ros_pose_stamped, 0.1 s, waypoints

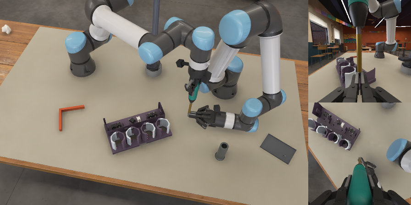R 362 246 1092, 0 1 -100, -88 47 0, 36. L 359 263 892, 0 -100 1, -100 0 0, 3. Camera 1122 219 2011, -58 -11 -81, -19 98 0
right_pose: {position: {x: 0.3620, y: 0.2462, z: 1.0923}, orientation: {x: -0.517, y: 0.856, z: 0.003, w: 0.002}}
right_gripper: {position: 0.0357}
left_pose: {position: {x: 0.3594, y: 0.2632, z: 0.8924}, orientation: {x: 0.498, y: -0.499, z: 0.503, w: 0.500}}
left_gripper: {position: 0.0030}

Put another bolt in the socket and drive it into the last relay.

right_pose: {position: {x: 0.3625, y: 0.2460, z: 1.0923}, orientation: {x: -0.344, y: 0.939, z: 0.003, w: 0.003}}
right_gripper: {position: 0.0263}
left_pose: {position: {x: 0.3594, y: 0.2635, z: 0.8940}, orientation: {x: 0.500, y: -0.502, z: 0.501, w: 0.496}}
left_gripper: {position: 0.0053}
